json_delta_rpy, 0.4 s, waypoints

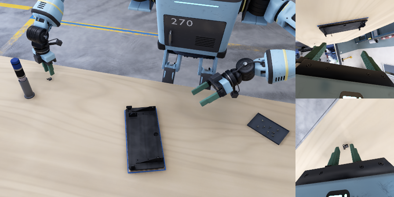R 265 -665 48, 1 0 -100, 45 90 0, 32. L 389 71 163, 49 -76 -43, 85 31 42, 110. Base. Camera 1185 43 959, -67 -15 -72, -23 97 1

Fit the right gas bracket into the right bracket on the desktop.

{"right": {"position": {"x": 2.9, "y": 5.4, "z": -25.8}, "rotation": {"roll": 0.0, "pitch": 0.3, "yaw": 1.4}, "grip": 0.21}, "left": {"position": {"x": 0.1, "y": 0.0, "z": 0.0}}, "base": {"forward": 0.0, "left": -0.2, "turn_left": 0.0}}
